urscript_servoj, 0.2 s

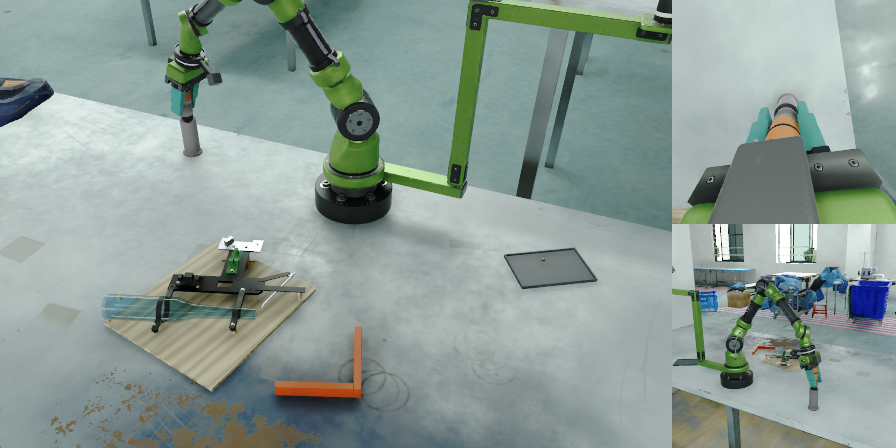R joints 54 27 -50 108 22 46 -39, -38 -458 128, -3 -31 -95, -100 9 0, 35. Camera 1054 430 787, -73 -33 -60, -41 91 0
servoj([0.9502, 0.4663, -0.8709, 1.8847, 0.3828, 0.8057, -0.6757])
rq_move(160)

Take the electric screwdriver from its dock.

servoj([0.9828, 0.4498, -0.8258, 1.8847, 0.3486, 0.7917, -0.6428])
rq_move(255)
